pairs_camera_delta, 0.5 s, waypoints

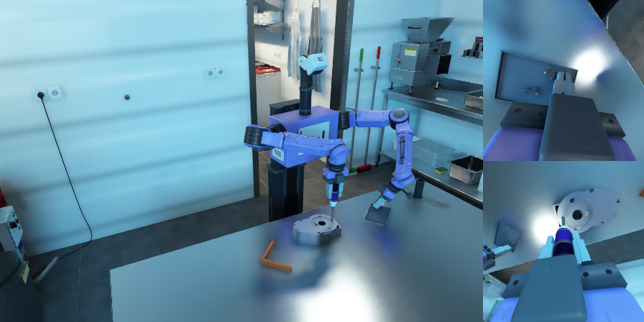R 401 143 1416, 6 90 43, -98 14 -17, 35. L 681 222 1649, -37 73 58, 45 -40 80, 2. Base. Camera 964, -5 -90 -43

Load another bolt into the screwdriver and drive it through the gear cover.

R: position x=+1 y=+8 z=+4 rotation rx=+0.0 ry=-0.1 rz=+0.2 grip=-10 | L: position x=+0 y=+1 z=+0 rotation rx=-0.1 ry=-0.1 rz=+0.0 grip=-2 | base forward=+0 left=+0 turn_left=+0.0
